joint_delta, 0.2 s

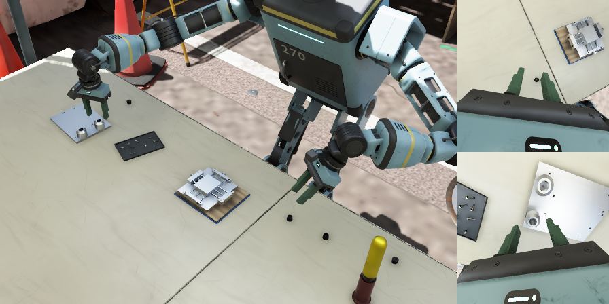R joints 84 41 -38 47 -127 94 -30, 599 -516 66, 0 0 -100, 40 -92 -1, 55. L joints 63 63 -41 121 -115 66 12, 509 271 144, 47 -33 -82, -58 -82 0, 35. Torso joints 417. Base. Camera 1340 746 1136, -56 -49 -67, -66 75 0

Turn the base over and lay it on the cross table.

R489488494471498467489500
